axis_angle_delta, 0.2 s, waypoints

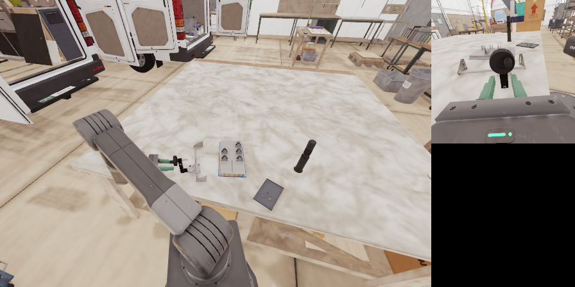R 494 147 61, 0 -98 -20, -100 0 0, 35. Base. Camera -86 -9 736, 73 -10 -68, -13 -99 0

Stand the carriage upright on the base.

position: -0.1 -0.5 -0.1; rotation: 0.88 -0.12 -0.45 0.1
base: 0.0 0.0 0.0
